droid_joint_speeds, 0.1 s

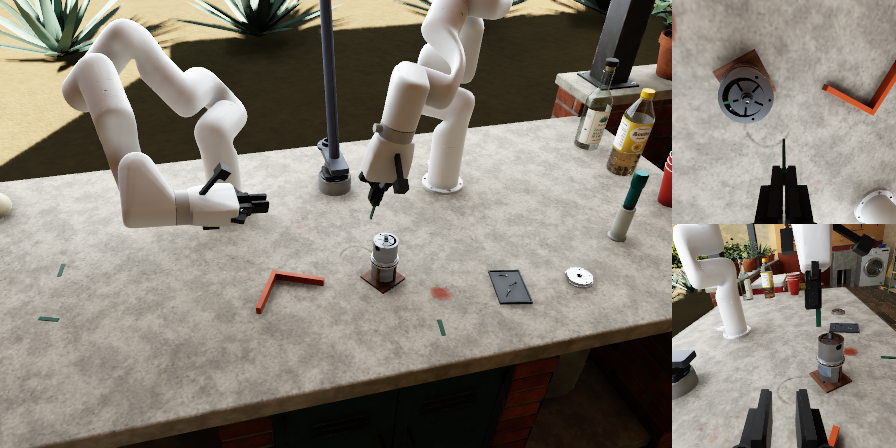R joints 61 -44 -90 146 29 75 -119, 351 -267 222, -10 98 -16, 99 8 -11, 17. L joints 43 -7 -2 127 13 53 35, 386 3 229, -2 -22 -97, 3 -97 22, 1. Camera 1367 -335 930, -77 19 -61, 24 97 0

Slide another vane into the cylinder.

[-0.60, 0.00, -0.01, -0.18, -0.37, 0.49, 0.00, 0.81, 0.07, 0.15, 0.25, -0.19, -0.90, 0.32, 0.51, 1.00]
